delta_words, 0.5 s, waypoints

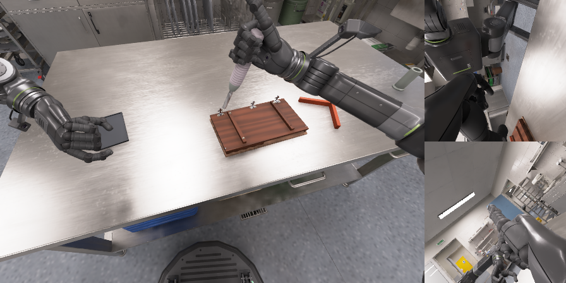R 38 151 328, -80 -20 -57, -49 -32 81, 0, tips 65 95 80, 22 34 65, 5 31 59, -11 28 54, -27 36 70. L -240 339 245, 78 57 26, -32 0 95, 39, tips 15 -10 116, 15 -84 116, 6 -43 74, -10 -41 66, -22 -39 59. Base. Camera 490, 1 81 58, 100 -1 0

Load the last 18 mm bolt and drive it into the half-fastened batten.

R right 154 down 15 away 52 tipnear 6 cw 30 tipright 10t498501500i500502497m500504497r500503496l500501496 L right 1 up 1 tipaway 0t499500500i500500500m500500500r500500500l501500500 B500500500
